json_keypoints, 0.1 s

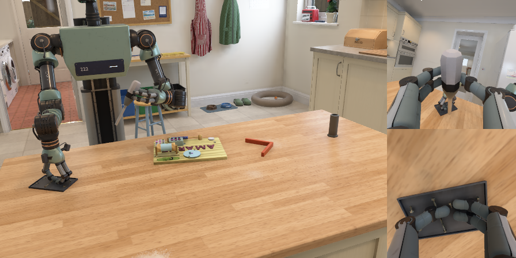R 575 -233 2, 0 1 -100, 67 74 0, 5, tips 0 -12 129, 12 10 130, -12 10 130. L 499 94 296, 35 -89 30, -93 -31 18, 27, tips 0 22 144, 12 -23 146, -12 -22 146. Base. Camera 1845 -94 617, -89 29 -34, 32 95 -4
{"right": {"points": [575.2, -233.7, 122.3, 566.5, -242.3, 2.3, 583.1, -223.8, 2.3], "thumb": [0.0, -11.7, 129.5], "index": [11.5, 10.4, 130.1], "middle": [-11.5, 10.1, 130.3]}, "left": {"points": [456.7, 200.1, 260.6, 476.8, 86.2, 300.4, 520.8, 100.8, 292.2], "thumb": [0.0, 21.5, 144.3], "index": [11.5, -22.8, 146.5], "middle": [-11.5, -22.5, 146.5]}, "base": [0.0, 0.0, 0.000]}

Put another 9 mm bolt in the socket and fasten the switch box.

{"right": {"points": [575.2, -233.9, 122.0, 566.8, -242.1, 2.0, 582.8, -224.3, 2.1], "thumb": [0.0, -9.6, 129.9], "index": [11.5, 8.4, 130.2], "middle": [-11.5, 7.8, 130.4]}, "left": {"points": [456.7, 199.9, 261.1, 483.5, 88.3, 299.7, 513.9, 98.4, 294.0], "thumb": [0.0, -9.5, 128.4], "index": [11.5, 3.3, 136.4], "middle": [-11.5, 2.9, 136.3]}}
